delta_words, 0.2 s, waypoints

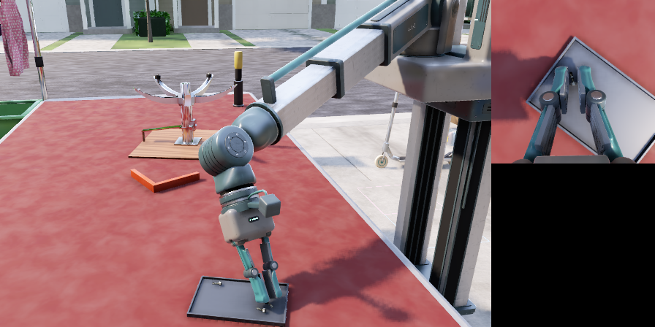R 33 428 560, 29 82 -49, -86 0 -51, 10. Base. Camera 456, 0 36 93, 100 0 0

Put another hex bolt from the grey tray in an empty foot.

R left 1 down 3 open 1
